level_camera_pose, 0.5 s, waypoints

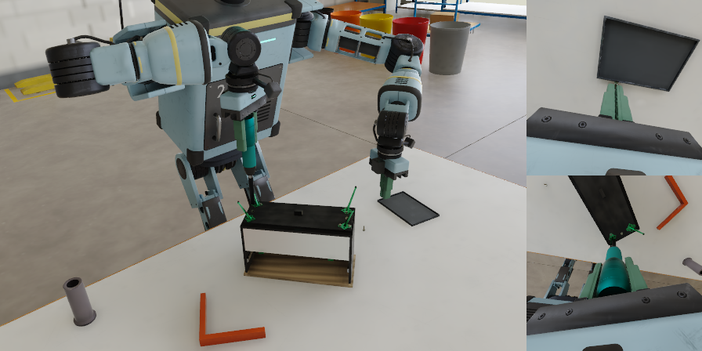R -64 402 903, -2 100 0, -48 -1 -88, 36. L 299 670 1081, -3 100 -2, 40 0 -92, 2. Base. Camera 716, -3 48 88, 100 7 0
R484601476498600500452499412036 L575667520497600498540500408002 B500500500

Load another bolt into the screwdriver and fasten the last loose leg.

R484602476498600500452499412000 L561655507482598489470484406000
